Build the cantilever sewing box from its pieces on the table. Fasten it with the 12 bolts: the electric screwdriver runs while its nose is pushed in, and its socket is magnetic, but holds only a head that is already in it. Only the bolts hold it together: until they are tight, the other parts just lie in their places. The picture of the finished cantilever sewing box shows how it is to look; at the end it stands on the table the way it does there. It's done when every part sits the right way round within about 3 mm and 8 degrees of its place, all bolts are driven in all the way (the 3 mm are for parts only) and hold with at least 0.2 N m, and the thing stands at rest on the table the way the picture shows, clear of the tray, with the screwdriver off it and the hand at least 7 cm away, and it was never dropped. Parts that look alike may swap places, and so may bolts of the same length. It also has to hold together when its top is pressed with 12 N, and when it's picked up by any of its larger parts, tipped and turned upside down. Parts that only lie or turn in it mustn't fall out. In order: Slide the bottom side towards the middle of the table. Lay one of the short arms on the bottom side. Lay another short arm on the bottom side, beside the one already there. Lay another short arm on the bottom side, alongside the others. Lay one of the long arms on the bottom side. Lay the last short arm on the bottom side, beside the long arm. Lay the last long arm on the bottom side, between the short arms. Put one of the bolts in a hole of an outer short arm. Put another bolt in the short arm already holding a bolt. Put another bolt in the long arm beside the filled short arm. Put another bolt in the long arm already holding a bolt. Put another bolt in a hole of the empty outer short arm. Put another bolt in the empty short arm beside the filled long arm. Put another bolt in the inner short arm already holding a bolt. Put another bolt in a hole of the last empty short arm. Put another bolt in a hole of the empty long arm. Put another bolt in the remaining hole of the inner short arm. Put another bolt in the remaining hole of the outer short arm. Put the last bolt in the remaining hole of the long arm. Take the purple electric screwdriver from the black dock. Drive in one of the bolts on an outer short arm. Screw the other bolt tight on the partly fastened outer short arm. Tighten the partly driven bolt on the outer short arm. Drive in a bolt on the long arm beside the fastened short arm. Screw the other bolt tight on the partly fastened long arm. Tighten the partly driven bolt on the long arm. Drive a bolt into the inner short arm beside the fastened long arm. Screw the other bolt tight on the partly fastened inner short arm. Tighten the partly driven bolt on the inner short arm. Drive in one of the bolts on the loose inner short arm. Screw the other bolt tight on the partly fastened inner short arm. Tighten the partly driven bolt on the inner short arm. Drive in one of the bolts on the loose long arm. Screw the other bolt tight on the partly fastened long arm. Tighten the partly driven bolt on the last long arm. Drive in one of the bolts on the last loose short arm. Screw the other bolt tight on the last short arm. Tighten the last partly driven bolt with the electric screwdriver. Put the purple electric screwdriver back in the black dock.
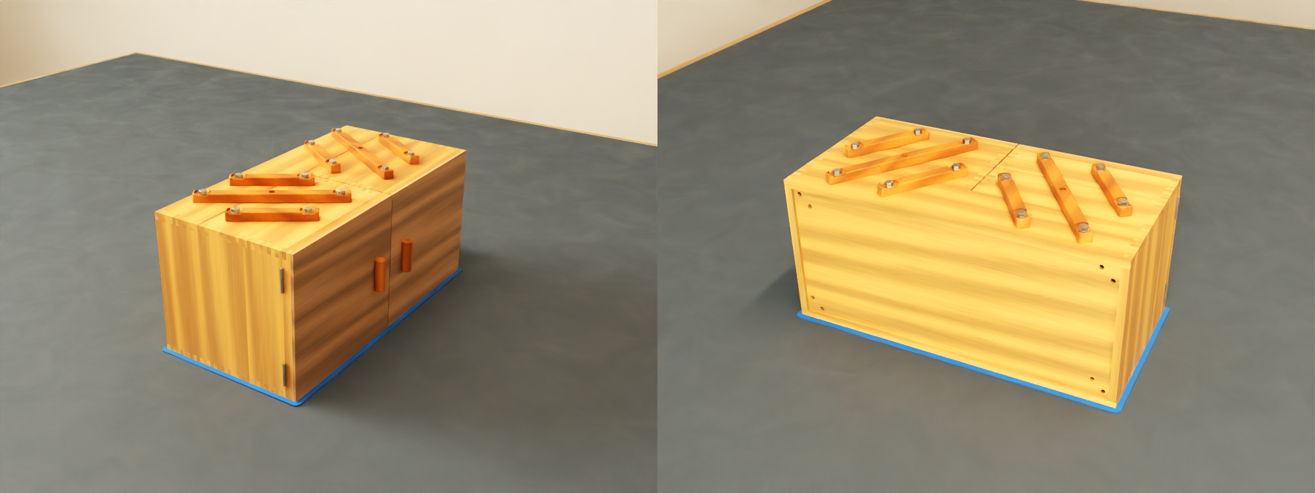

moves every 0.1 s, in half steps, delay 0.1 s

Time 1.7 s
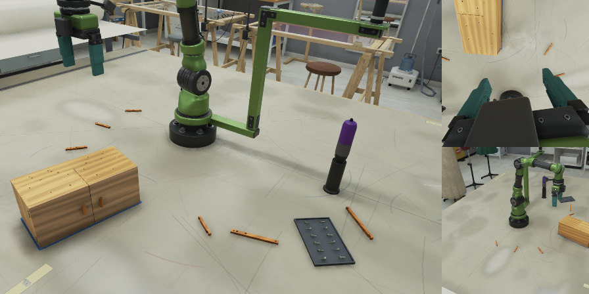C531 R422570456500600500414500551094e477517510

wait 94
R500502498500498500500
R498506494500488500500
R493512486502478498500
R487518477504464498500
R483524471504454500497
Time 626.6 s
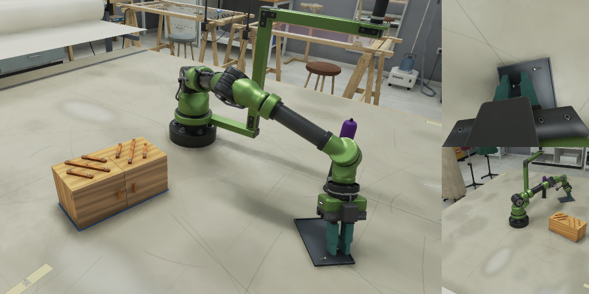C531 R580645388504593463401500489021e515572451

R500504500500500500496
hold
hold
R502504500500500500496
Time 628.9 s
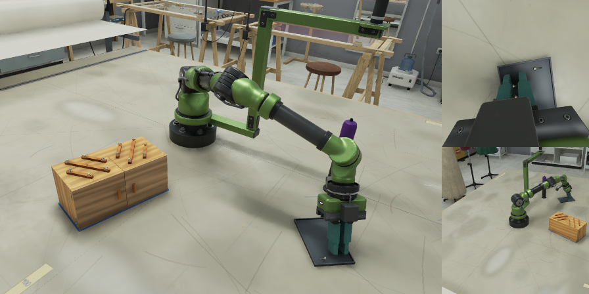C531 R580644388506593463401500485014e514571450

R497488514500442500500
R497494516500436498500e443500485
R497498516500434500500
R495500518500434500500
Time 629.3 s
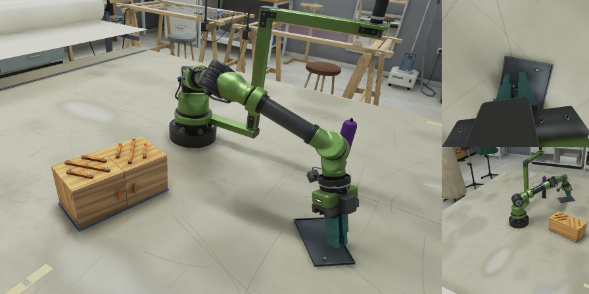C531 R579641391520593468415500448014e504568448

R495500520500434500500
R495500522500434500500
R495500522500434500500e471524489
R495500520500434500500
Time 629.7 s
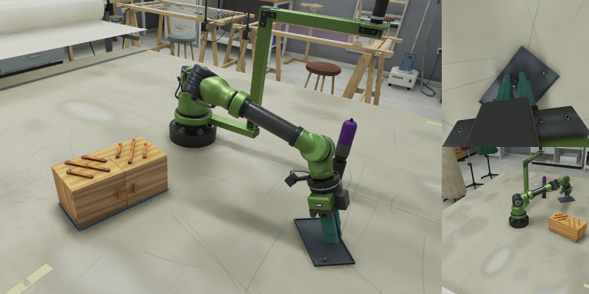C531 R578641396533593481449500414014e495570446

R493500520502434500500
R491500522500434500500
R489500523500434500500
R487500521500434500500
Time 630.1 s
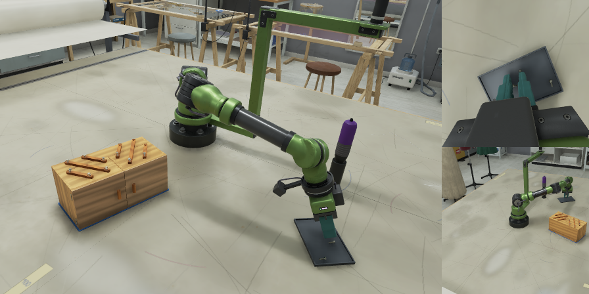C531 R577641400538592498495500400014e492575444

R487498523500434500500e514518497
R489498523498434500500
R489500521500434500500
R487500519500434500500
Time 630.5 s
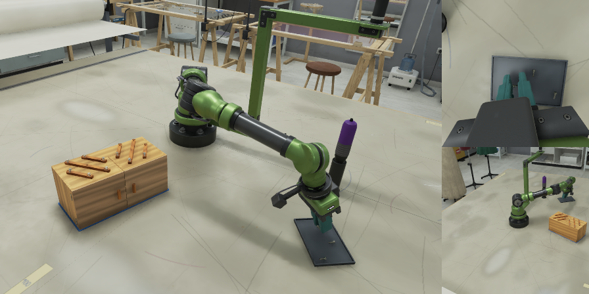C531 R574641405535592516542500409014e494578444

R487498519500434500500
R485498519498434500500
R483500519498434500500
R485504517500434500500
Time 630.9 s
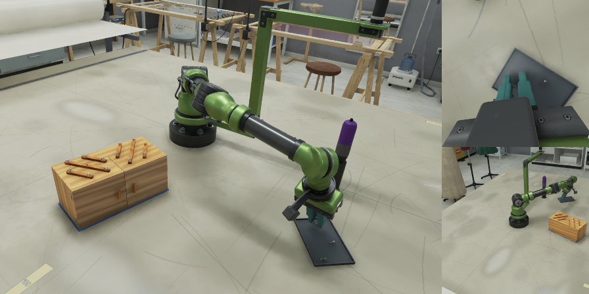C531 R571641409523592530580500439014e502579445

R489510515500444500500
R493518510500462500500
R496518504500478500500
R498514500
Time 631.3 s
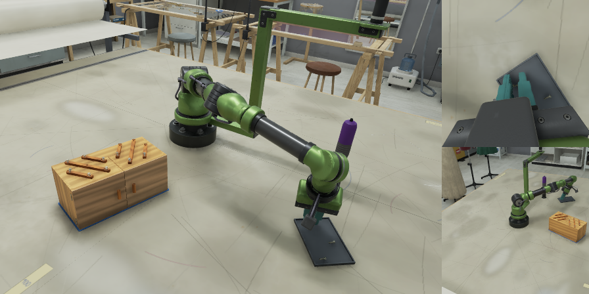C531 R569643412510593536597499475014e510581447

R498510500
R498506500
R498504498
hold
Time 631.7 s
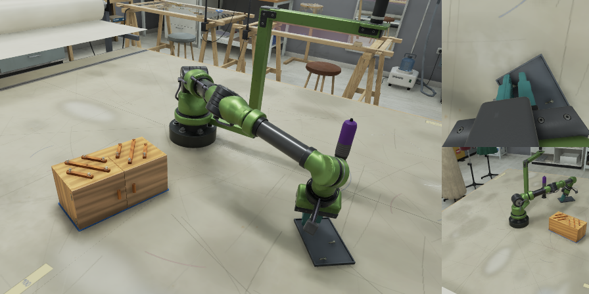C531 R568645412509593537598499478014e510582447

hold
R500502500
R500502500500500500515
R500502502500500500507
hold
R500502500
